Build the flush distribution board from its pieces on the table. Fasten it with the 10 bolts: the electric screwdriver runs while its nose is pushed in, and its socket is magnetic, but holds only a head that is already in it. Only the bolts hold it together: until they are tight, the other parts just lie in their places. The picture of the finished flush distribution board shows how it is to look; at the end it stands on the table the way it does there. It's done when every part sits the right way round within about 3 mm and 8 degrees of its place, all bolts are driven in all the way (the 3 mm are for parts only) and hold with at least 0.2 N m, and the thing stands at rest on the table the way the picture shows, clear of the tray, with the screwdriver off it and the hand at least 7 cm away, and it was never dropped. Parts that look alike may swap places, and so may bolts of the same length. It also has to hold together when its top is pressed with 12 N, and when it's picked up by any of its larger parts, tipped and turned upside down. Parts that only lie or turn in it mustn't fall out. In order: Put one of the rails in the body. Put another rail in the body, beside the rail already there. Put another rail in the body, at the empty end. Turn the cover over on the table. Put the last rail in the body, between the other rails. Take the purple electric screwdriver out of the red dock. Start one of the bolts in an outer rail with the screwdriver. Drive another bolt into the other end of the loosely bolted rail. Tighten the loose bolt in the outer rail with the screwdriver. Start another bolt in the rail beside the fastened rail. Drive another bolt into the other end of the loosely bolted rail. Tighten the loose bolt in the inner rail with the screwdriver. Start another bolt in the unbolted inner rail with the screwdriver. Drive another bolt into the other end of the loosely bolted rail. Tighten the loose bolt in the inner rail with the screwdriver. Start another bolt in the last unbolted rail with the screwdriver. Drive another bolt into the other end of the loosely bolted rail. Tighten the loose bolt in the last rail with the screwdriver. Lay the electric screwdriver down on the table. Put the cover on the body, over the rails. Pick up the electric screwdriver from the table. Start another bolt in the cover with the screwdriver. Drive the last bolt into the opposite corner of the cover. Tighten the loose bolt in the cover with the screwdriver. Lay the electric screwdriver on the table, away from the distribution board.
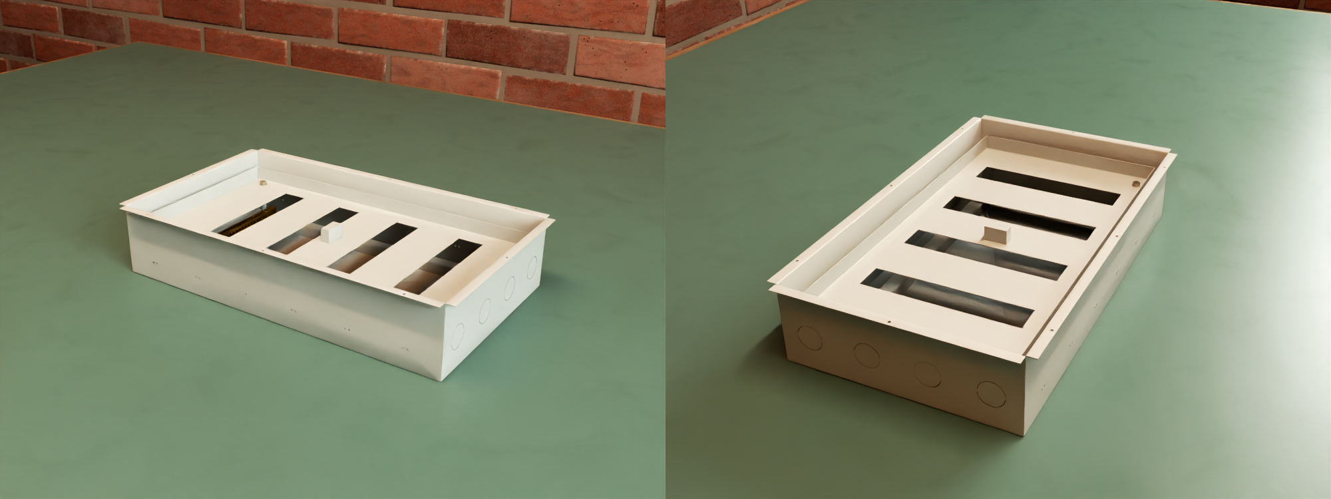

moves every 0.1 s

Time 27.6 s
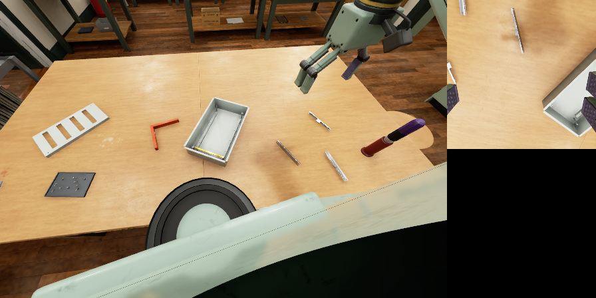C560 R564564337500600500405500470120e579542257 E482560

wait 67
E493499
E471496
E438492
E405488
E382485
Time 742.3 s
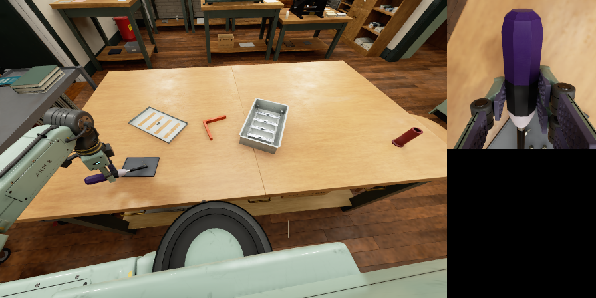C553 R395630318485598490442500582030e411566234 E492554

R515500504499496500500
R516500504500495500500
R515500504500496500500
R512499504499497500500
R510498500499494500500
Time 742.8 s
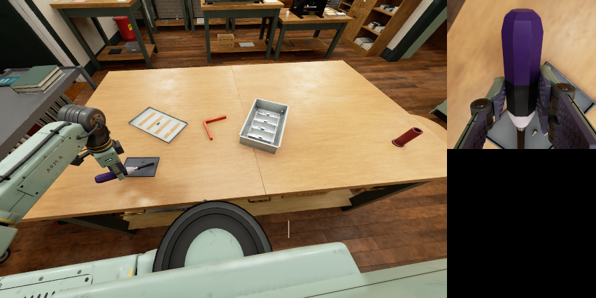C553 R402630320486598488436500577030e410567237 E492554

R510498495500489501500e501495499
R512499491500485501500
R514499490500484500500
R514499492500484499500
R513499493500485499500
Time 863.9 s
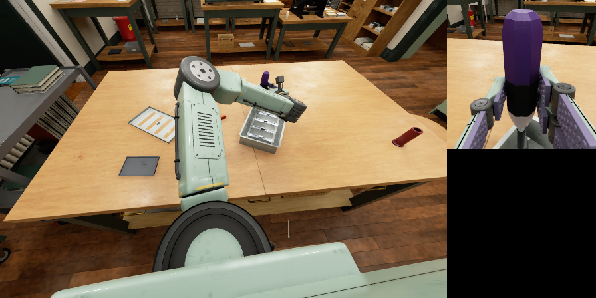C553 R549604420477521595597500524030e484553339 E492554

hold
hold
hold
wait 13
R500500500
R500504500
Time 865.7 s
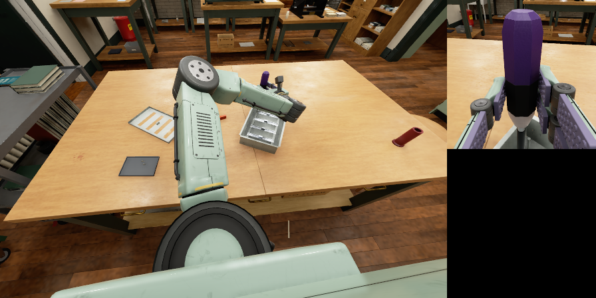C553 R549604420478521595597500523030e484553339 E492554

R501508500
R501509500
R500508500
R500505500
R500502500
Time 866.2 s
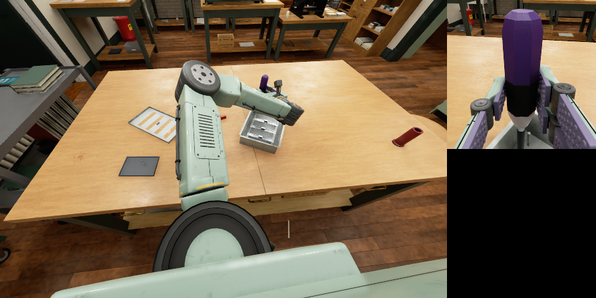C553 R549608420478521595597500523030e485556340 E492554

hold
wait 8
R500501499
hold
R500502500
hold
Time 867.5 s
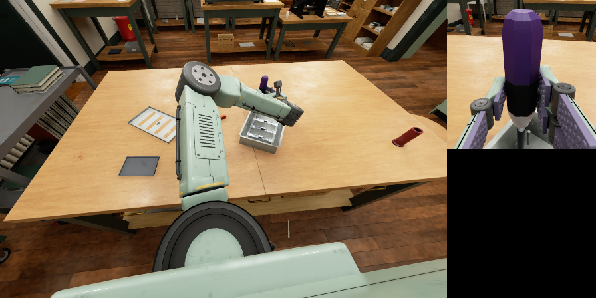C553 R549609420478521595597500523030e485556340 E492554

R500502500
R501502500
R501502500
R500499500
hold
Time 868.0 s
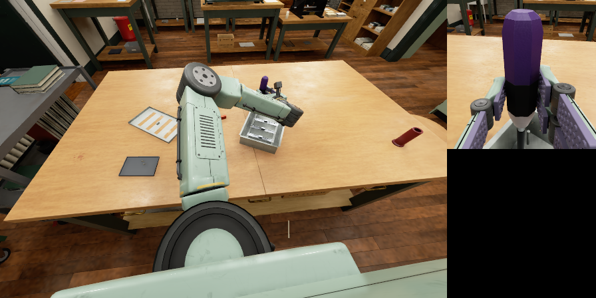C553 R550609420478521595597500523030e485557340 E492554

hold
hold
hold
hold
hold
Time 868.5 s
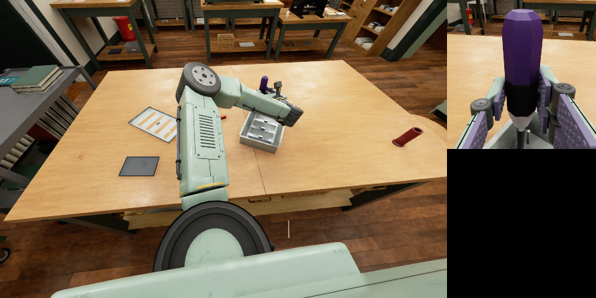C553 R549609420478521595597500523030e485557340 E492554

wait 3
R500500500
R501501501
R500501500
R499501499
R499501498
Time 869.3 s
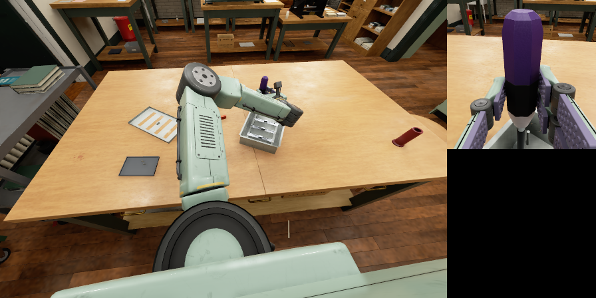C553 R550609420478521595597500523030e485557340 E492554

R500501497
hold
R502501499
R502500501
R502498502
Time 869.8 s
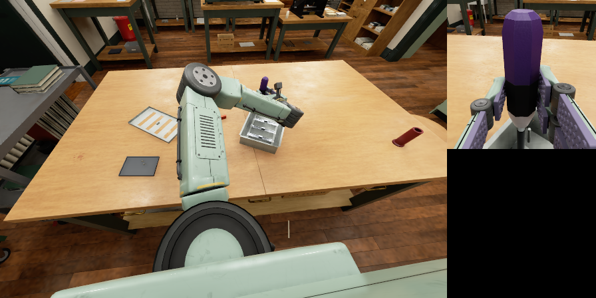C553 R550610419477521595597501523030e485557340 E492554

R501499502
R500500501501500499500
R499501500
R500503500
R500504501
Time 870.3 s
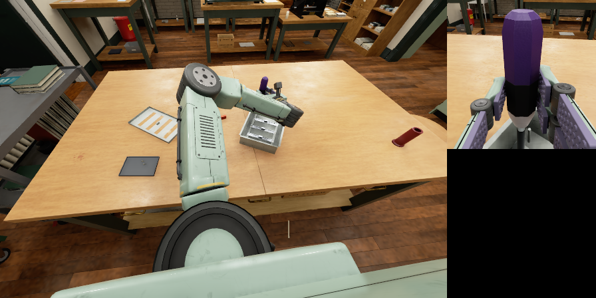C553 R550610420477521595597501523030e485557340 E492554

R500505501
hold
R500504501
R500504501
hold
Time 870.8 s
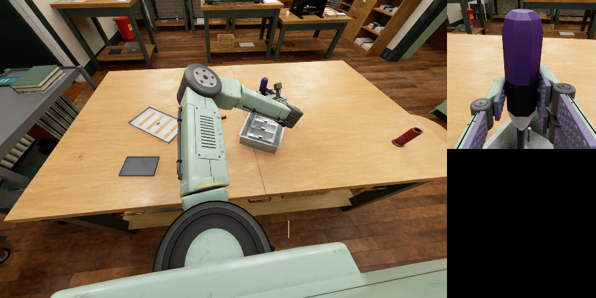C553 R550610420477521595597501523030e485558340 E492554

R500504501
hold
R500504501
hold
R500504501
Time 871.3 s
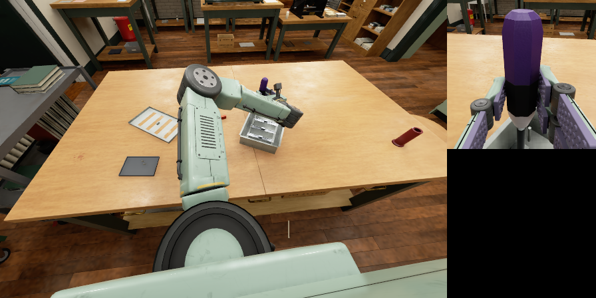C553 R550611420477521595597501523030e485558341 E492554

hold
R500504501
hold
R500504501
hold
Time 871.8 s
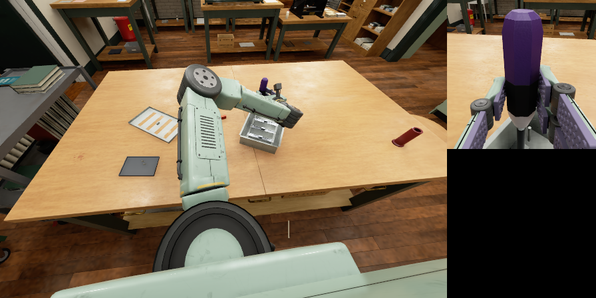C553 R550611420477521595597501523030e485558341 E492554

R500504501
hold
hold
R500504501
hold
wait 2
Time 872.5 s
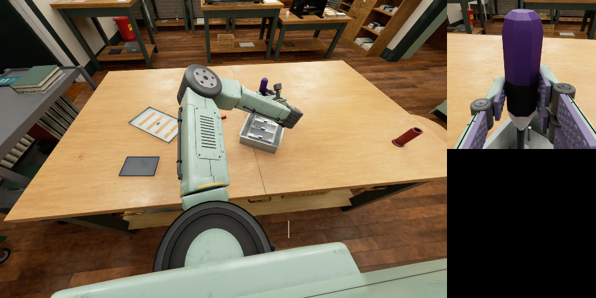C553 R550611420477521595597501523030e485558341 E492554

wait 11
R500502500
R500500500501499499500
R500500500500498500500
R500499500500497500500
R500498500
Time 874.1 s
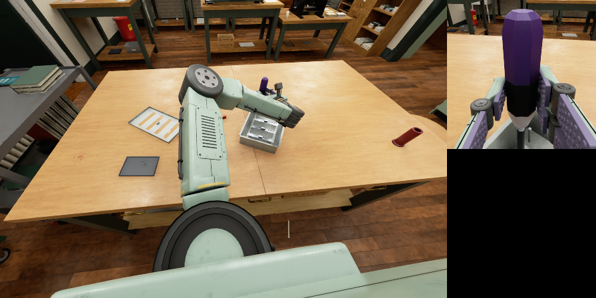C553 R550610419475521595597501526030e486558341 E492554

R500497500500498499500
R500494500
R500492500
hold
R499498500
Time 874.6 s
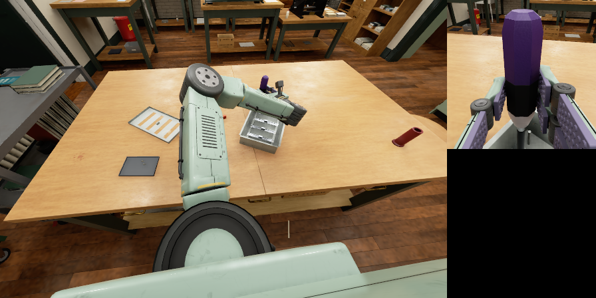C553 R550608420473521594596500527030e487557340 E492554

hold
R500499500
hold
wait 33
R500494499
R500484499
